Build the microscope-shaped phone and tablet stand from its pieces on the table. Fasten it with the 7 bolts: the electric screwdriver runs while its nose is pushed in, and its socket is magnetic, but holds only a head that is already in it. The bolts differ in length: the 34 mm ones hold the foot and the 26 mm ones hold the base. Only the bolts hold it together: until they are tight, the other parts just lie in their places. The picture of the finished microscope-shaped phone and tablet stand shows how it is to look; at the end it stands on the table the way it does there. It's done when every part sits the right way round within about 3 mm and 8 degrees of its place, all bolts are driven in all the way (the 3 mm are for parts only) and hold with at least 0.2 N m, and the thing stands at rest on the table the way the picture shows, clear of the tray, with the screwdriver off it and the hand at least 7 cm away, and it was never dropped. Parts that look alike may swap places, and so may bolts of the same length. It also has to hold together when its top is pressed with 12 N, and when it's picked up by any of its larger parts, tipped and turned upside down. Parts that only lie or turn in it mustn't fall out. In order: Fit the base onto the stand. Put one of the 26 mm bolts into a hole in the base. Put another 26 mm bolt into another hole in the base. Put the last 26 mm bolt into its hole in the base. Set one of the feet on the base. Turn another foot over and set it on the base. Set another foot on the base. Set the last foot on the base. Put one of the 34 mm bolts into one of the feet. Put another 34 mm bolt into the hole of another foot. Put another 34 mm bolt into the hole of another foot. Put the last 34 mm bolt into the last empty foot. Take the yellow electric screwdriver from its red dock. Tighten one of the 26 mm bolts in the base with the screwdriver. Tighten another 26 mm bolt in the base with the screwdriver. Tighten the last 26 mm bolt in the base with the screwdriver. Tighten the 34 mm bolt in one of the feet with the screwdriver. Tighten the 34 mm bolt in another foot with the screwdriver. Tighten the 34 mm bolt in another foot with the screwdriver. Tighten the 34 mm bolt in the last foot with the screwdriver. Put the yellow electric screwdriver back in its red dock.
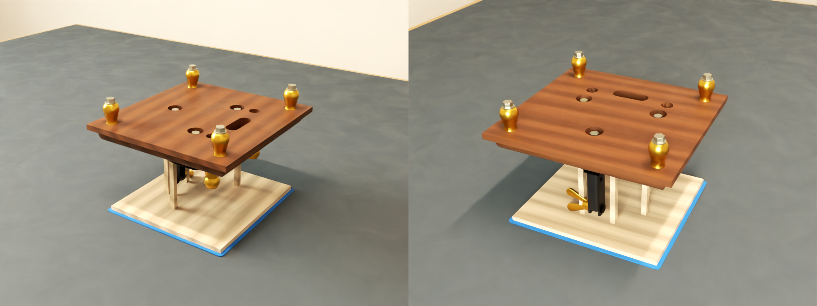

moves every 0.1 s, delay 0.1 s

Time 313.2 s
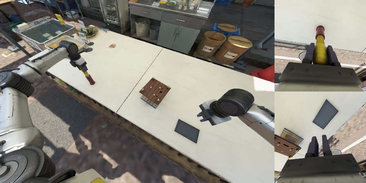C559 R581618282500600499525499403015e622573212 L395632382501600499586499449034e370579305 E530558

L500474501
L500469501
L500467500
L500466500
L501467500
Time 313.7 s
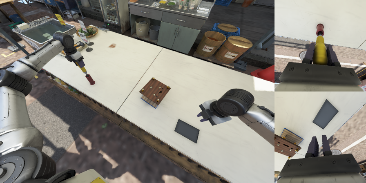C559 R581618282500600499525499403015e622573212 L395618382501600499586499449034e369575305 E530558

L505469500
L511472498
L522478495
L531483493
L540488491
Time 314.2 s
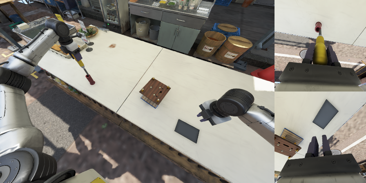C559 R581618282500600499525499403015e622573212 L401604381501600499586499449034e372574308 E530558

L546491490
L548492489e513499511
L548493489
L547493489
L549495489
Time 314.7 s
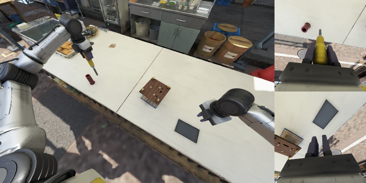C559 R581617282500600499525499403015e622573212 L425599375500600500586499449034e379574314 E530558

L549495489
L549495490
L548494490e525495515
L549494489e526491514
L548495489e526488513
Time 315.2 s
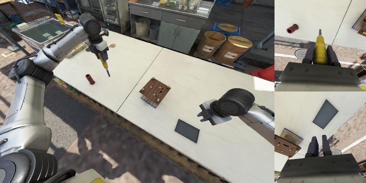C559 R581617282500600499525499403015e622573212 L450597369500600499586499449034e392572321 E530558

L549497489
L549498489e532494513
L550497488e533490512
L550496488e534486511
Re500503500 L550497488
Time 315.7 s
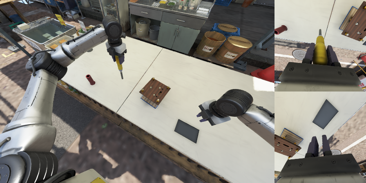C559 R581619282500600499525499403015e622574212 L476598363501600500586499449034e409570328 E530558

L549498488e539496508
L548499488
L548497489
L549500490
L549502489
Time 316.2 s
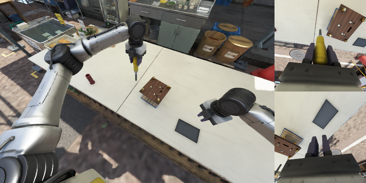C559 R581617282500600499525499403015e622573212 L502595357501600499586499449034e431566331 E530558

L547503488
L542504490e537497498
L534505492
L522504495
L511505498
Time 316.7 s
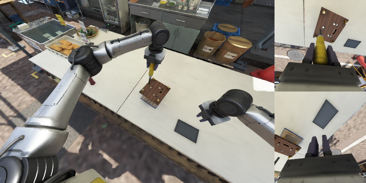C559 R581619282500600499525499403015e622574212 L522599352501600500586499449034e447568330 E530558

L504500499
hold
hold
hold
hold
